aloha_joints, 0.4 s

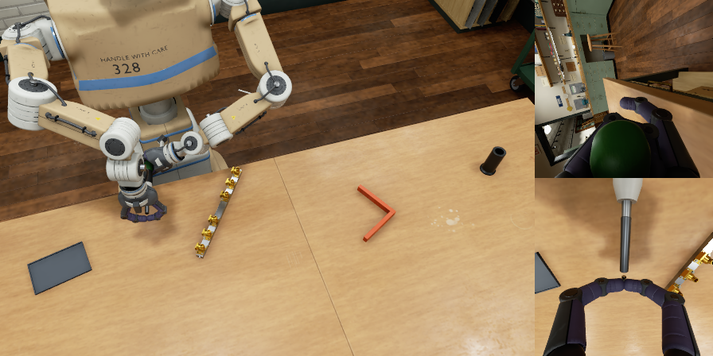R joints 106 5 -115 68 -72 21 79, 469 -141 94, -1 0 -100, 26 97 0, 0, tips 0 -7 129, 0 6 130. L joints 64 9 -93 90 -25 7 52, 275 -160 68, -22 -88 -43, 13 41 -90, 0, tips 0 2 139, 0 17 61. Torso joints 433. Base. Camera 1153 -101 1131, -54 24 -81, 39 92 1
[1.110, 0.158, -1.629, 1.572, -0.443, 0.120, 0.906, 0.00, 0.000, 0.002, 0.139, 0.000, 0.017, 0.061, 1.848, 0.084, -2.006, 1.194, -1.264, 0.372, 1.374, 0.00, 0.000, -0.007, 0.129, 0.000, 0.006, 0.130, 0.433, 0.000, 0.000, 0.000]

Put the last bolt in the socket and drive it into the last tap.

[1.119, 0.142, -1.628, 1.533, -0.450, 0.141, 0.901, 0.00, 0.000, -0.003, 0.138, -0.004, -0.012, 0.022, 1.848, 0.084, -2.006, 1.194, -1.264, 0.372, 1.374, 0.00, 0.000, 0.002, 0.123, 0.000, -0.010, 0.118, 0.433, 0.000, 0.000, 0.000]
